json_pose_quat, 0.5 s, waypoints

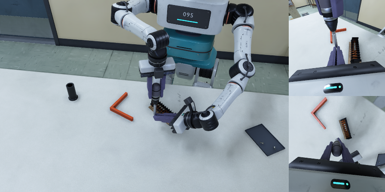R 553 -32 201, 0 0 -100, -48 88 -1, 35. L 559 -18 69, -25 -83 -50, -96 29 0, 3. Base. Camera 1307 172 961, -67 -23 -70, -32 95 0
{"right": {"position": [0.553, -0.032, 0.201], "rotation": [0.001, -0.250, 0.968, -0.002], "gripper": 0.035}, "left": {"position": [0.559, -0.018, 0.069], "rotation": [0.401, 0.518, -0.694, 0.298], "gripper": 0.003}, "base": [0.000, 0.000, 0.000]}

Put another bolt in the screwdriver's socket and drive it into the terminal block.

{"right": {"position": [0.553, -0.032, 0.202], "gripper": 0.026}, "left": {"gripper": 0.064}}
